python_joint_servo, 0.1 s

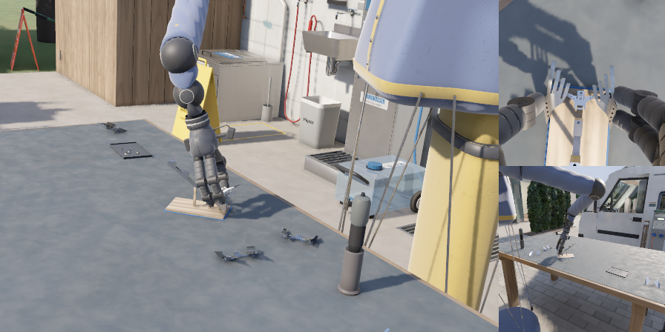R joints 78 20 -112 105 -66 3 98, 509 18 62, -35 6 -93, 23 97 -3, 77, tips 0 -53 176, 15 45 178, -15 47 178. Torso joints 844. Base. Camera 560 1547 657, -8 -94 -32, -100 5 8
arm.servo_j([1.367, 0.348, -1.953, 1.839, -1.158, 0.058, 1.707])
arm.gripper.move(0.077)
arm.move_thumb(0.000, -0.053, 0.176)
arm.move_index(0.015, 0.045, 0.178)
arm.move_middle(-0.015, 0.047, 0.178)
torso.move(0.844)
base.move(0.000, 0.000, 0.000)

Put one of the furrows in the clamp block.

arm.servo_j([1.368, 0.341, -1.958, 1.857, -1.159, 0.017, 1.732])
arm.gripper.move(0.062)
arm.move_thumb(0.000, -0.032, 0.174)
arm.move_index(0.015, 0.029, 0.175)
arm.move_middle(-0.015, 0.030, 0.175)
